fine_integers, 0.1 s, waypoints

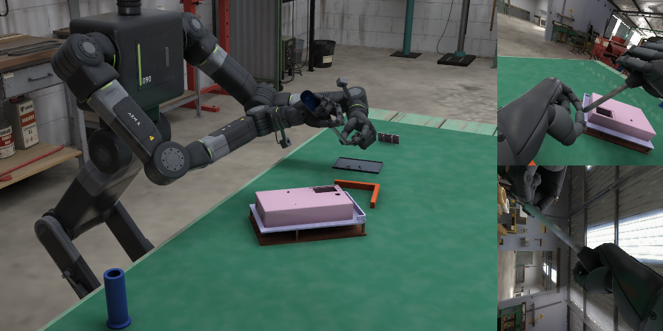R 562 108 257, 90 -43 -11, 41 71 57, 0, tips 16 49 122, 23 58 124, 6 52 124, -10 38 75, -22 36 73. L 550 222 157, -21 -83 -52, -92 34 -18, 0, tips 16 -39 106, 19 -51 108, 6 -45 63, -10 -43 56, -22 -41 51. Base. Camera 1086 -1271 719, -46 81 -37, 87 49 -1
56156,10799,25674,8495,14557,1284,0,1632,4915,12210,2285,5813,12429,568,5191,12399,-968,3767,7469,-2229,3607,7267,55013,22210,15724,11943,-19132,8826,0,1636,-3929,10623,1909,-5109,10849,648,-4461,6314,-1018,-4291,5615,-2178,-4130,5130,0,0,0

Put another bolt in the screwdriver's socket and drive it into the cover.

56148,10846,25524,8563,14465,1193,35,1554,5708,11830,2213,5418,12300,548,4749,12197,-1010,4122,6567,-2127,3909,5936,54860,21731,16097,11904,-19140,8850,0,1985,-5496,9550,2217,-3791,9804,640,-4463,6358,-1035,-4311,5573,-2111,-4127,5231,25,-51,-3
